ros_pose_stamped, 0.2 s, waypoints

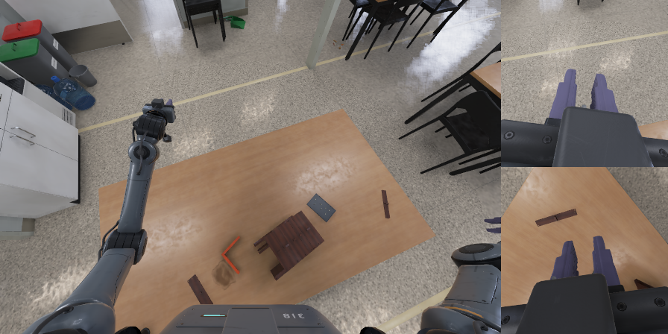R 244 -875 399, 0 0 -100, -97 25 0, 22. L 708 341 502, 89 14 -44, 7 -98 -18, 22. Base. Head 0 68. Camera 216 -1 1034, 37 0 -93, 0 -100 0
right_pose: {position: {x: 0.2441, y: -0.8754, z: 0.3988}, orientation: {x: 0.611, y: -0.792, z: 0.001, w: 0.001}}
right_gripper: {position: 0.0223}
left_pose: {position: {x: 0.7078, y: 0.3407, z: 0.5022}, orientation: {x: -0.849, y: 0.019, z: -0.519, w: 0.097}}
left_gripper: {position: 0.0218}
base: {forward: 0.0000, left: 0.0000, turn_left: 0.000}
head: {pan: 0.001, tilt: 1.187}

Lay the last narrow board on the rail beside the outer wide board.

right_pose: {position: {x: 0.2460, y: -0.8738, z: 0.3978}, orientation: {x: 0.611, y: -0.792, z: 0.000, w: 0.000}}
left_pose: {position: {x: 0.7095, y: 0.3422, z: 0.5037}, orientation: {x: -0.849, y: 0.020, z: -0.520, w: 0.097}}
base: {forward: 0.0360, left: 0.0084, turn_left: 0.078}
